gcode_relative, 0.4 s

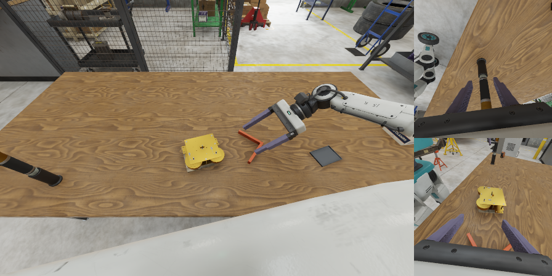R 425 -256 129, 0 77 -64, 100 0 0, 110. L 439 608 164, 29 -50 -82, 86 50 0, 60. Base. Head -12 54. Camera 142 -15 579, 58 -12 -81, -21 -98 0

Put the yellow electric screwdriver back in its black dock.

M2
